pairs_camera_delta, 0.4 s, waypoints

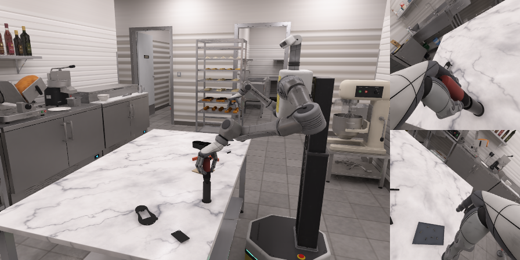R 328 -176 2321, 0 97 24, -98 -6 21, 69, tips 9 -8 134, 16 108 136, 7 47 80, -11 43 71. L 58 192 1293, 1 97 25, 97 -6 22, 28, tips 15 -30 133, 29 -73 135, 6 -73 135, -11 -68 131. Base. Camera 1424, 0 -97 -24

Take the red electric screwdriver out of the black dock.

R: position x=-18 y=+32 z=+5 rotation rx=-0.4 ry=-14.6 rz=-7.1 grip=-60 thumb thumb_x=+2 thumb_y=+46 thumb_z=+0 index index_x=+2 index_y=-43 index_z=+1 middle middle_x=+0 middle_y=+0 middle_z=-5 ring ring_x=+0 ring_y=+0 ring_z=-5 | L: position x=+0 y=-23 z=-6 rotation rx=+0.1 ry=+0.2 rz=+0.1 grip=-14 thumb thumb_x=-1 thumb_y=-41 thumb_z=-19 index index_x=-8 index_y=+29 index_z=-12 middle middle_x=-1 middle_y=+14 middle_z=-6 ring ring_x=+0 ring_y=+0 ring_z=+0
